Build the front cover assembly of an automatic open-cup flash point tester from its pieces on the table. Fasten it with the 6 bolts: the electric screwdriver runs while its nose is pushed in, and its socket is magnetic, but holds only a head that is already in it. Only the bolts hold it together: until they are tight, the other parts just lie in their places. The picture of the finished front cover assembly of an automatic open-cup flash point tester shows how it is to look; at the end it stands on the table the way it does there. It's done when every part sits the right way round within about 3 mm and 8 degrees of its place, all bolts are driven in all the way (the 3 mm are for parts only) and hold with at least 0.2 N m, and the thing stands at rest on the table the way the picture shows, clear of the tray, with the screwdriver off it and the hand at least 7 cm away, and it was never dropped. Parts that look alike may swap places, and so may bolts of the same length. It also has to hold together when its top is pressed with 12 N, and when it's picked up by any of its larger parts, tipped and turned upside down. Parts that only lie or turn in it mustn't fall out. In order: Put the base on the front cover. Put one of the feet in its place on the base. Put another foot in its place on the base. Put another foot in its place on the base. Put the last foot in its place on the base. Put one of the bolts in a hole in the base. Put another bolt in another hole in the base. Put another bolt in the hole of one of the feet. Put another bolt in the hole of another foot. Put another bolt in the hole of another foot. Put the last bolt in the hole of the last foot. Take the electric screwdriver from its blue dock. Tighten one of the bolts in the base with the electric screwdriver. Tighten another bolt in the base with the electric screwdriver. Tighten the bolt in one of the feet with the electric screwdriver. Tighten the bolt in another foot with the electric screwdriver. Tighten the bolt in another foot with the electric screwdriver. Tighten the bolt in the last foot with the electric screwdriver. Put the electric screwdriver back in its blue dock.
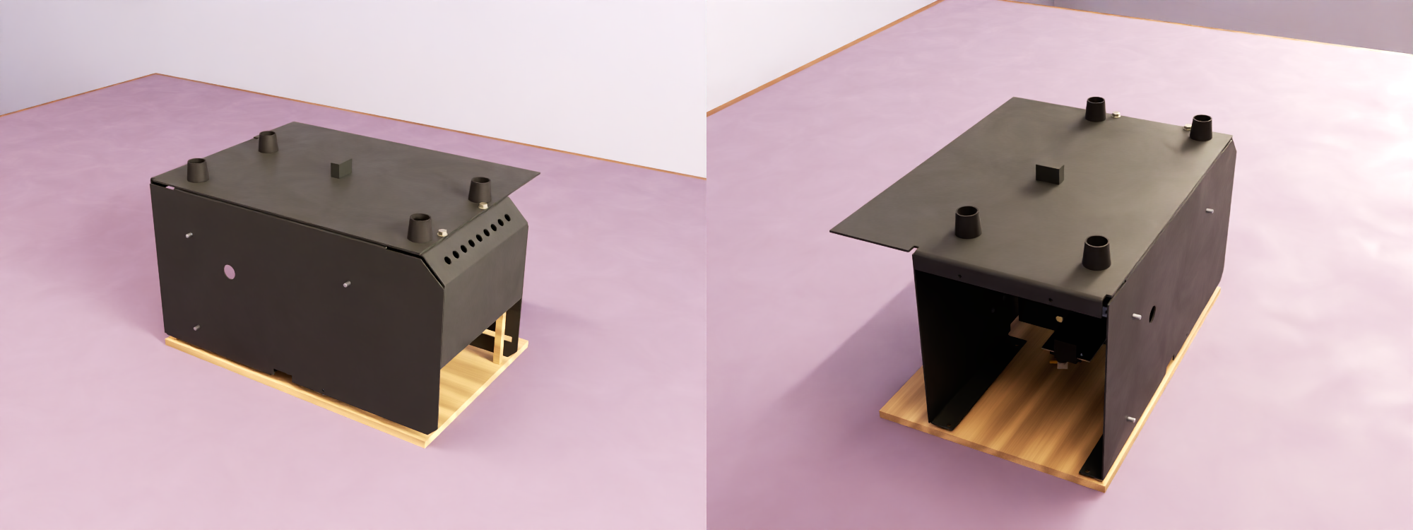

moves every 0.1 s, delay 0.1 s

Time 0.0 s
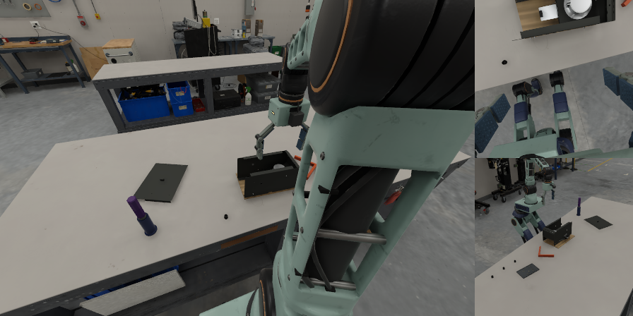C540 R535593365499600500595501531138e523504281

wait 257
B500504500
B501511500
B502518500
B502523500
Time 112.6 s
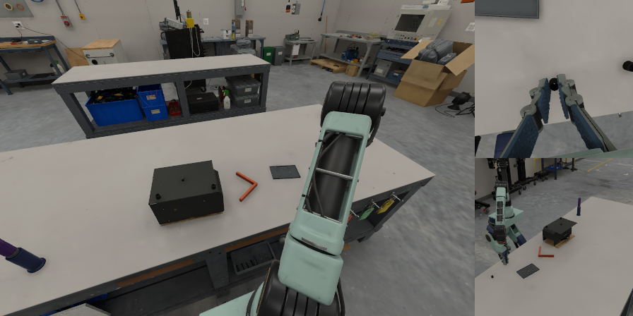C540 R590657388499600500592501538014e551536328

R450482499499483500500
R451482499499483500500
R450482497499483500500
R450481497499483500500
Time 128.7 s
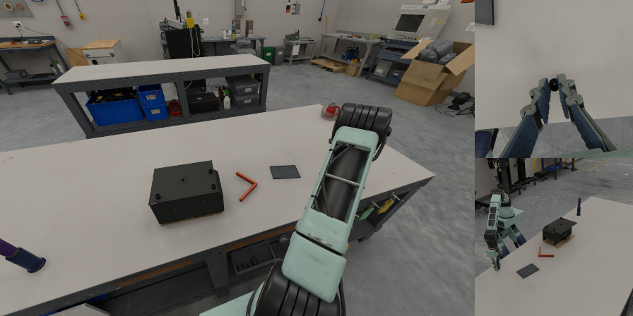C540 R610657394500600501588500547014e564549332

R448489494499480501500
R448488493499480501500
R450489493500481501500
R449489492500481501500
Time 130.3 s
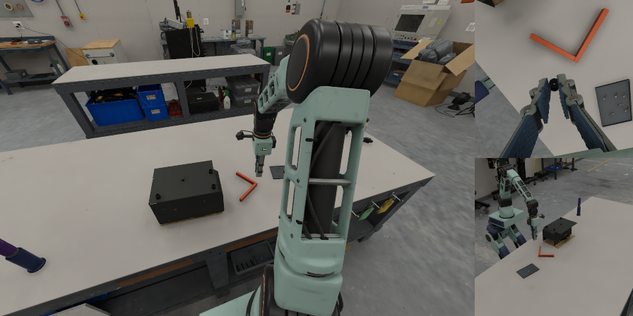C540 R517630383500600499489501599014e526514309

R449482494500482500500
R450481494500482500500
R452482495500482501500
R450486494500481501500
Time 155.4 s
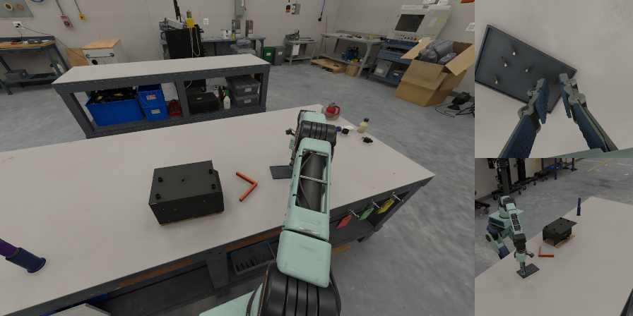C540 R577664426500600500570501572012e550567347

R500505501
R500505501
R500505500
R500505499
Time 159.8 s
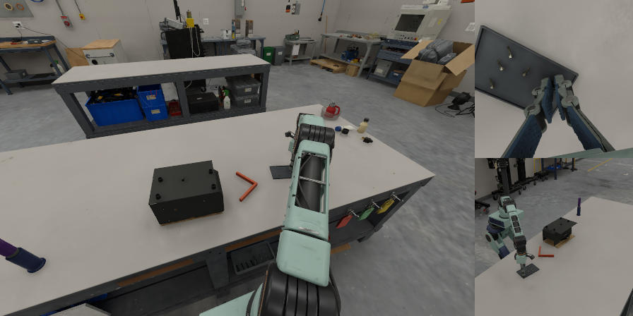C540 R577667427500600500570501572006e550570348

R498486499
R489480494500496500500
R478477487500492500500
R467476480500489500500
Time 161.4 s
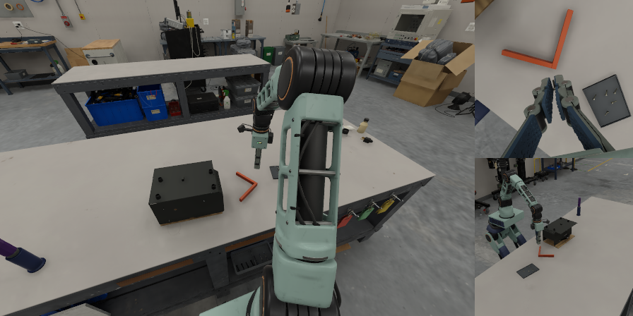C540 R521635398500600500513500599006e527522321

R457482477499486500500
R456483478499486501500
R456484479499486501500
R455486478499486500500
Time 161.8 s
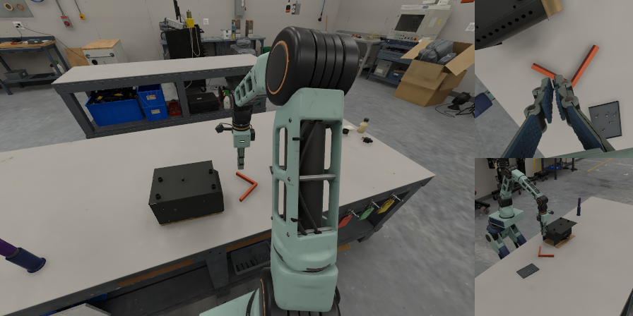C540 R499626388500600500490500599006e520515311

R453490475500485500500
R457495476500486500500
R463501478500488501500
R474509486499491501500
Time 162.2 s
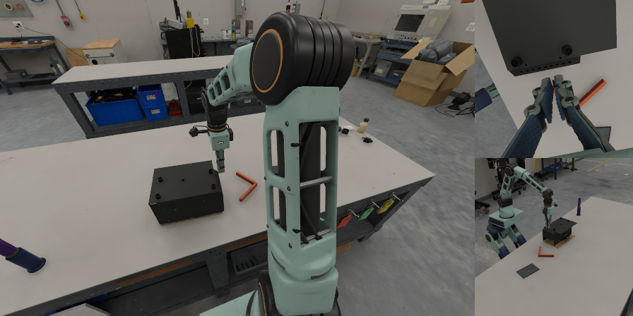C540 R482622379501600500471501596006e516513308

R484517492499494500500
R491518496
R497512498
R500506500
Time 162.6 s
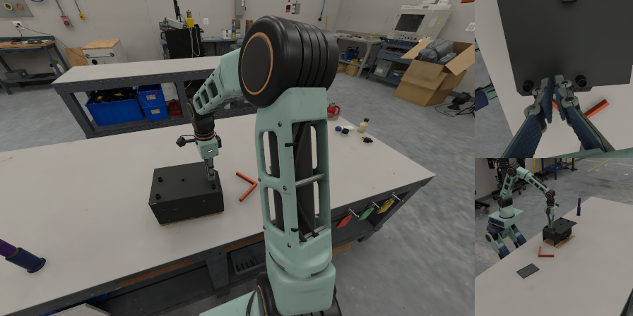C540 R473628374501600499462501592006e513515309

hold
hold
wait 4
R500501499
hold
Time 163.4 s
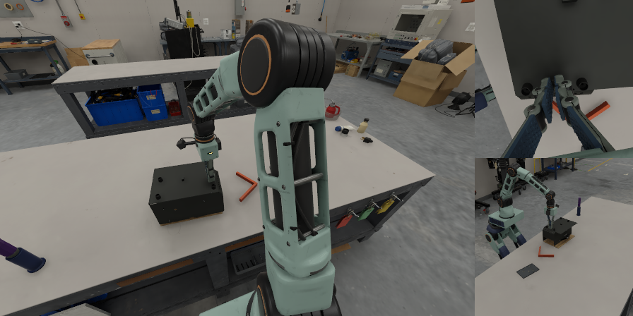C540 R473629374500600499462501592006e513515310

R500502500
R500503500
R500503500
R500503499
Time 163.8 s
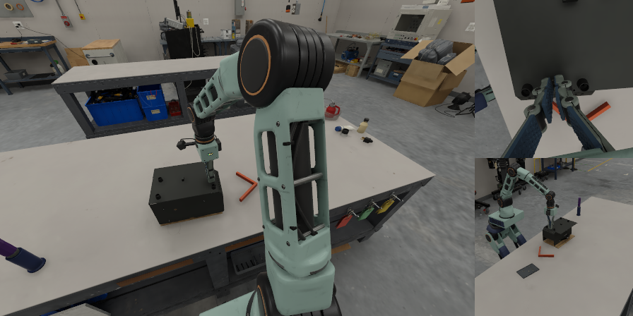C540 R473630374500600499462501592006e513515310

R500500499
hold
hold
hold
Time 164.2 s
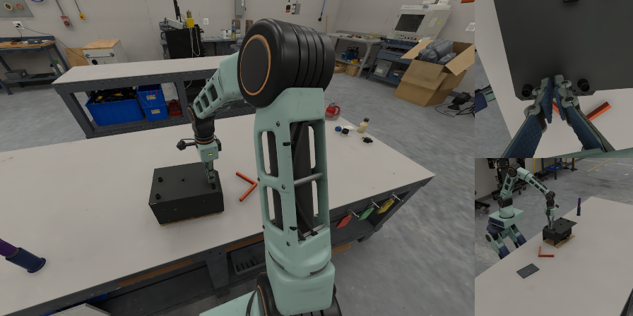C540 R473630374500600499462501592006e513515310

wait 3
R500500500500500500514
R500500500500500500509
hold
hold
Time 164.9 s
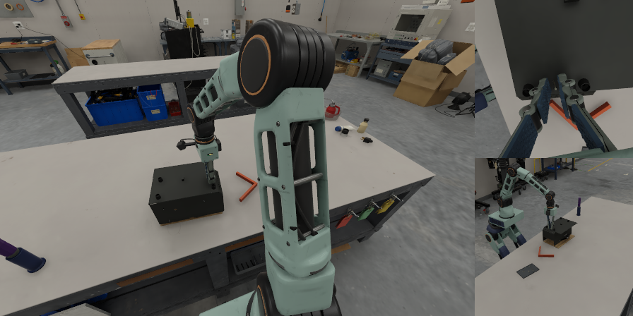C540 R473630374500600499462501592015e513515310

hold
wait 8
R500500500500500501500
R499496500499499504500
R499493499496498509500
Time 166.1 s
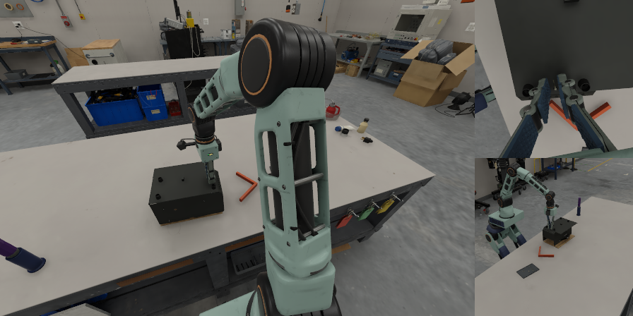C540 R473630374499600499461501592015e513515310

R502492499493499515500
R504494500491499520500
R504496501489499524500
R503498502488500526503
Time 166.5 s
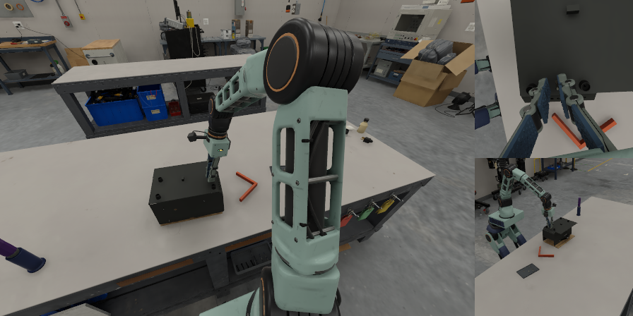C540 R474627374471595486459501591015e525517313

R504498503488500526503
R505498503488500526503
R505500502488500526496
R505501502488501526500
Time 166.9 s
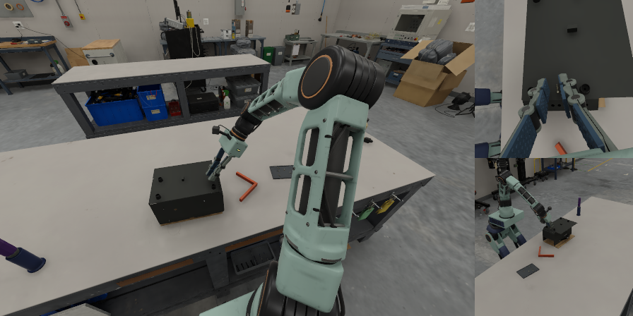C540 R475626374441576473459501591018e538524321

R504503501488500527500
R505505502488500526500
R504506502488500525500
R503506501489501524500
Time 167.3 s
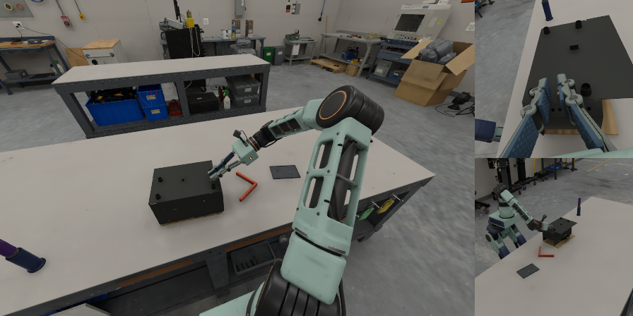C540 R477628375416538462459500591014e558548334

R503505500491501520500
R502504500493500516500
R501503500495500511500
R501502501497500507500
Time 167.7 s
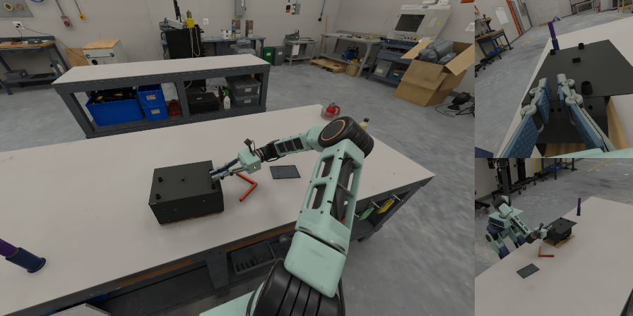C540 R478630375409513460459500591014e565563338

R500500500499500503500
R500500500499500501500
hold
R500501500
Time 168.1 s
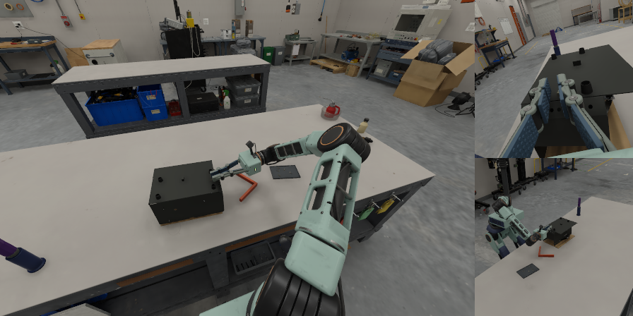C540 R479630376409508460459500591014e566568340

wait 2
R499501500
R499502500
R499503500
R500503500
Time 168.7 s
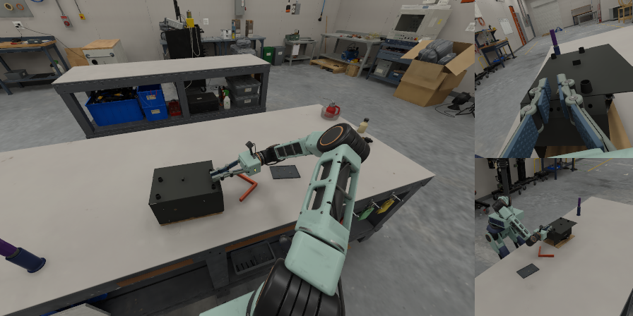C540 R478630376409508460459500591014e566568340

R500502500
R500502500
R500503500
R500503500
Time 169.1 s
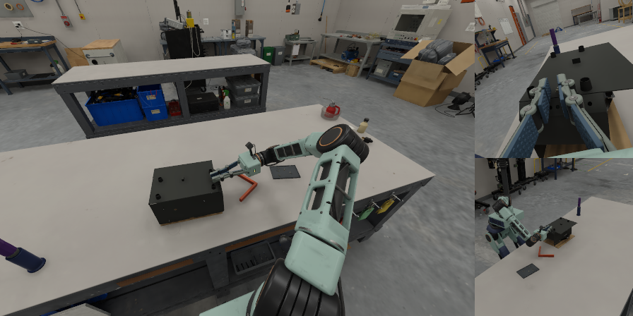C540 R478632376409508460459500591014e566569340

R500503500
R500503500
R500500500
hold
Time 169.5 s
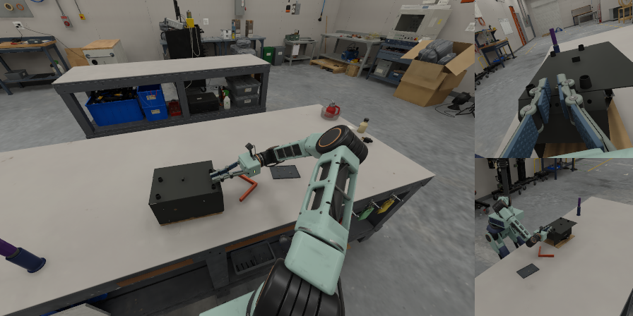C540 R478632376409508460459500591014e566570340

hold
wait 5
R500500501
hold
R500500502
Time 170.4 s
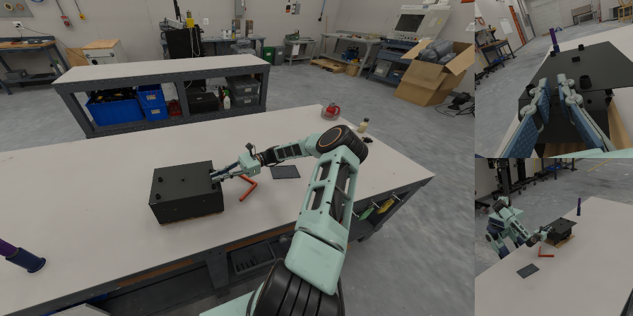C540 R478632376409508460459500591014e566570340

hold
R500500500500500500486
hold
hold
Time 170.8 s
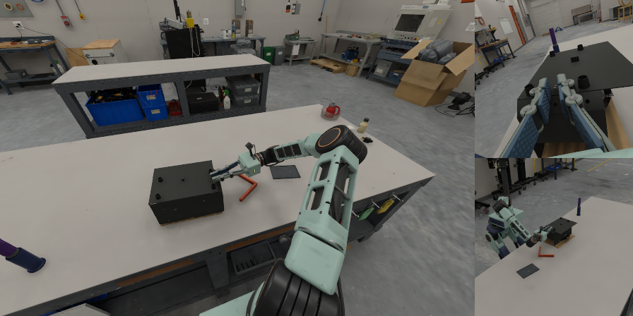C540 R478632376409508459459500591010e565570340

hold
hold
hold
hold
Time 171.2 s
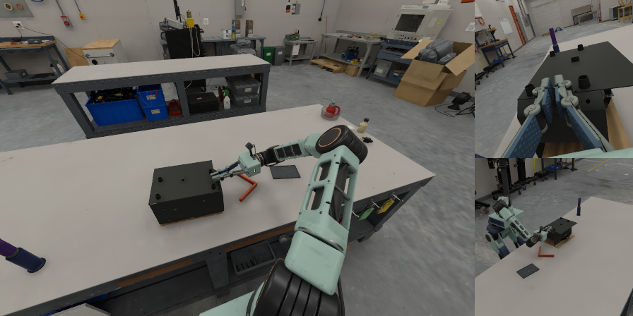C540 R478632376409508460459500591005e566570340

hold
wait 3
R499497500
R499491501
R499481501502498499500
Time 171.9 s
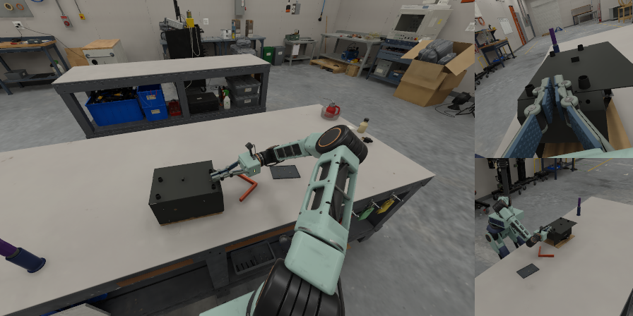C540 R478631376409508460459500591005e565569340

R500469501506495498500
R499468501510491496500
R499479501515487493500
R498492501518484492500
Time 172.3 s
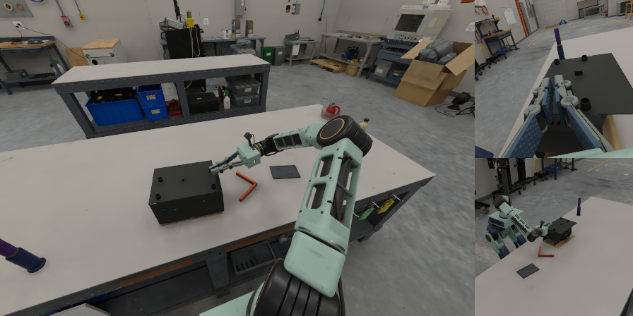C540 R478620377414518452451492587005e560558339

R498499501519483492500
R498501501520483491500
R498502501521483491500
R498502501520483491500
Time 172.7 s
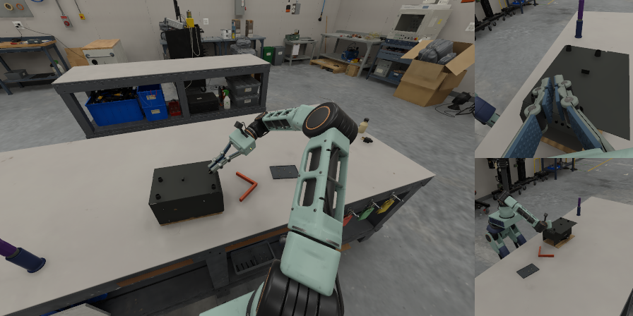C540 R477619377432544442429477566005e549552340

R499502502520483491500
R499501502520483490500
R498501501520483490500
R498501502520483491500
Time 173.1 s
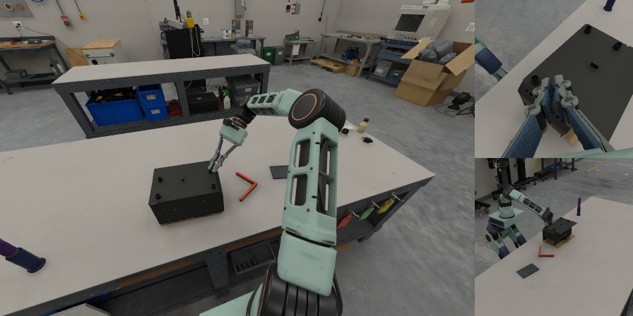C540 R477620378455570444411473538005e539543338

R498501503521483491500
R499501503520483491500
R498500502520483491500
R498500503520483491500
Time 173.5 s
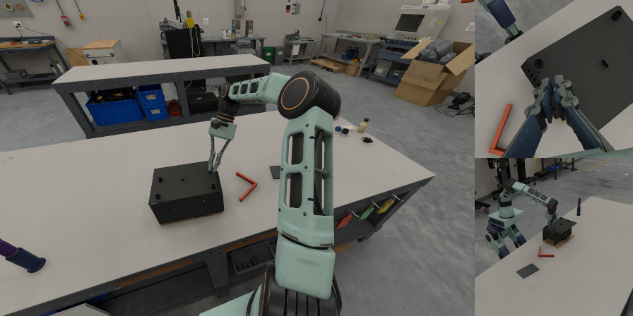C540 R476620379476587457403478510005e533535334

R499500502520484491500
R499500502518485492500
R500499503515487494500
R500501503511491495500
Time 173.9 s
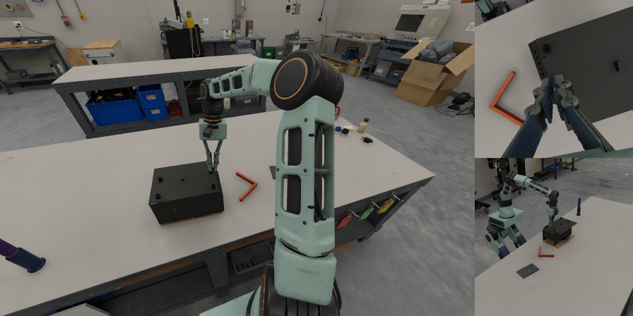C540 R475620380498599483402494479005e526523323

R500504501506495497500
R500506501503497498500
hold
hold
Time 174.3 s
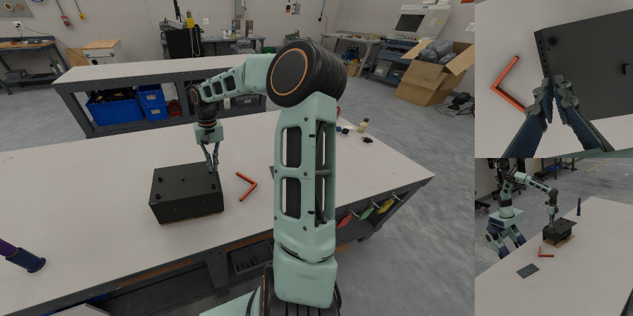C540 R475621381503600492404500472005e525522321

hold
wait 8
R500501500
R500504500
R500506500
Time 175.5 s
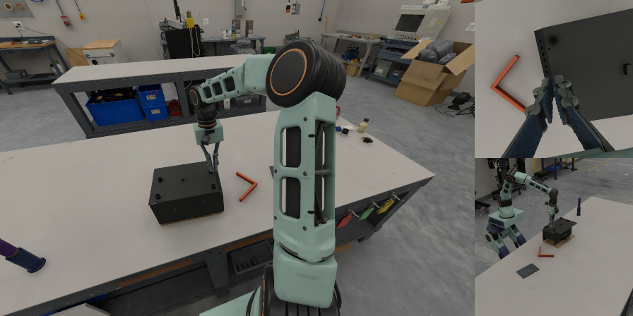C540 R475622381503600492404501472005e525522321

R500506500
R500505500
R500505500
R500506500
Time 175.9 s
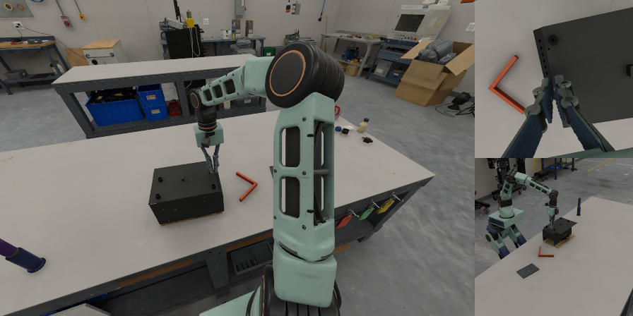C540 R475624381503600492404501472005e525523322

R500506500
R500505500
R500504500
R499503500
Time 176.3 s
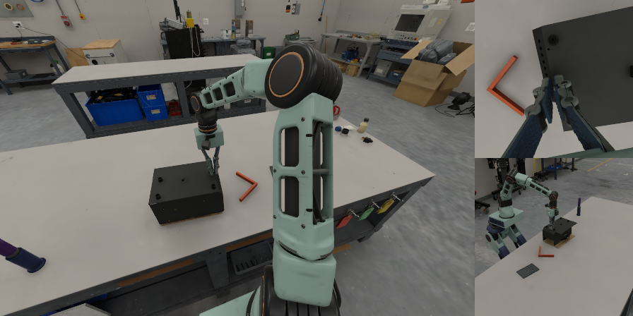C540 R475627381503600492404501472005e525524323

R499502501
R499502500
R500502500
R500503500
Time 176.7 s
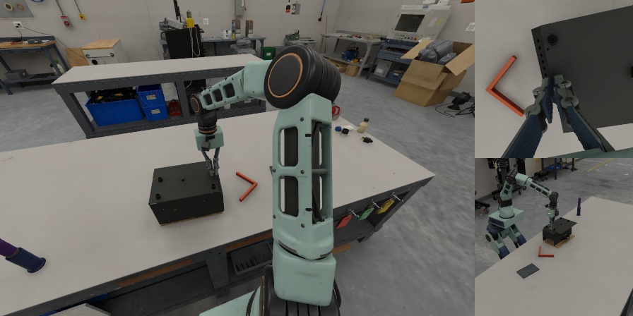C540 R475628381503600492404501471005e524524323

R500503500
R500503499
R500503499
hold
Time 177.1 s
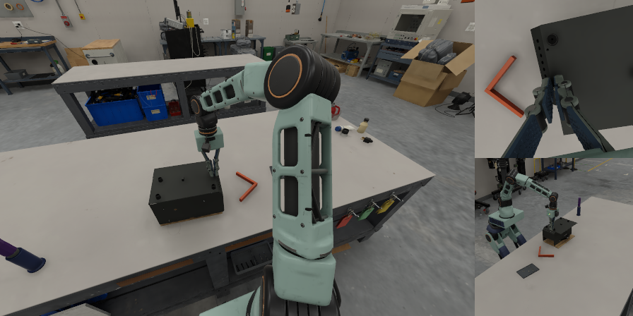C540 R475629381503600492404501472005e525524323

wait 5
R500501500500500500514
R500501500500500500505
hold
hold
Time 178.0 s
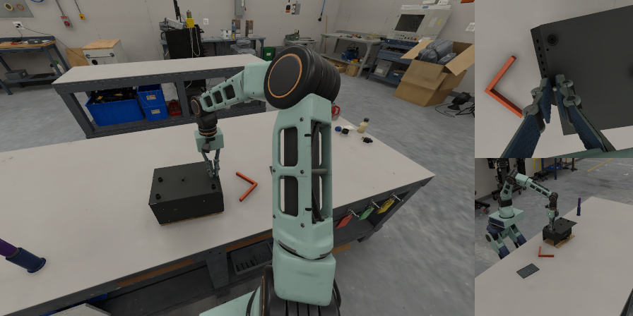C540 R475629381503600492404501472011e524524324

hold
hold
hold
hold
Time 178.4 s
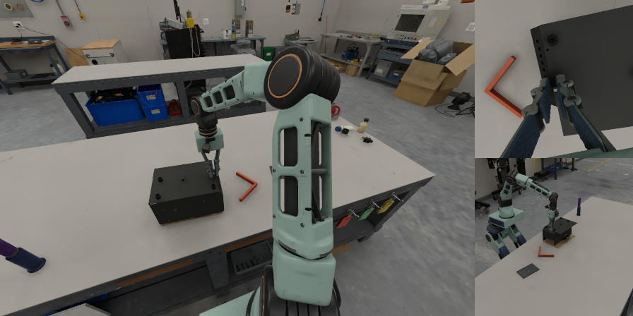C540 R475630381503600492404501472011e525524324

hold
hold
hold
hold
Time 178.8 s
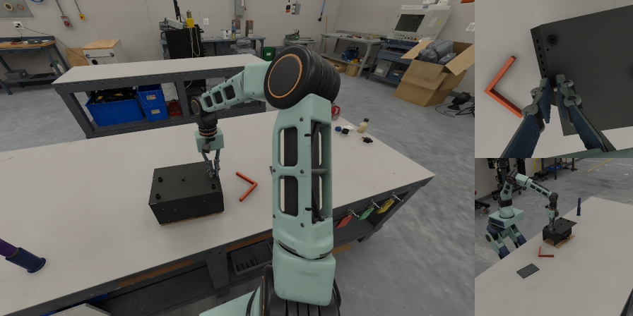C540 R475630381503600492404501472011e525524324

hold
hold
hold
hold
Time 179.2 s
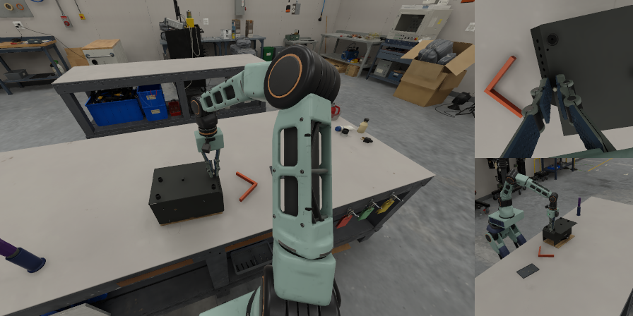C540 R475630381503600492404501472011e525524324

hold
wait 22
R500498500
R500492500
R501485500500503500505
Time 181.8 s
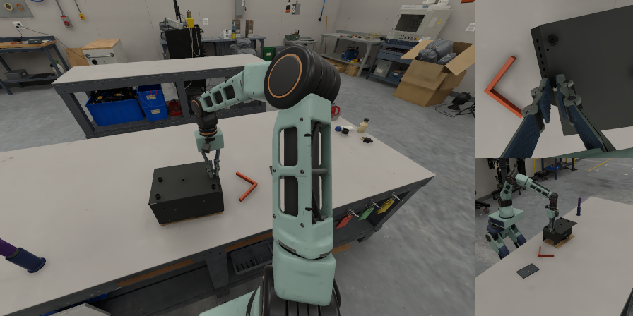C540 R475629381503600492404501472011e525524323

R506481502501511500500
R512483504501519499500
R515491506501525498500
R516499507500527498500
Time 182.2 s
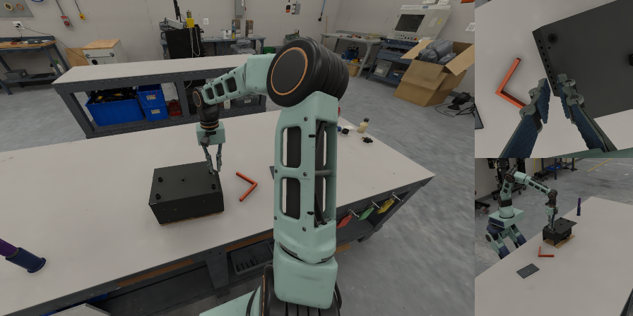C540 R478622382502600493401501487016e525521320

R516500507500528498500
R517499507501528498504
R516500506501527498500
R516502507501527498506
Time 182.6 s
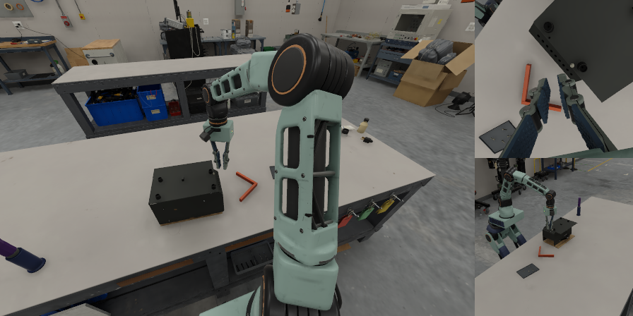C540 R485621385502600493404504528016e525520318

R516504508501528498500
R516505507501527498500
R517505506501527498500
R517505505501528498500
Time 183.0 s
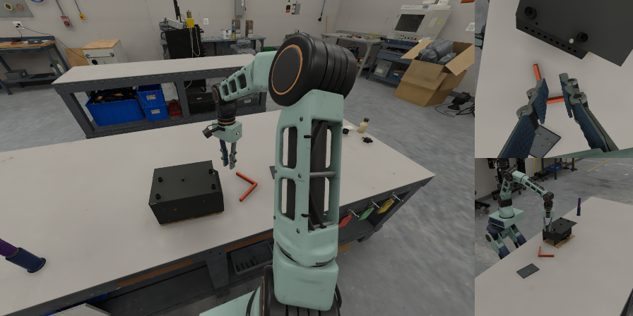C540 R492623387502600493424506565022e525520318

R516506506501527499500
R516507507501528499500
R517508507501528498500
R517508507501527498500
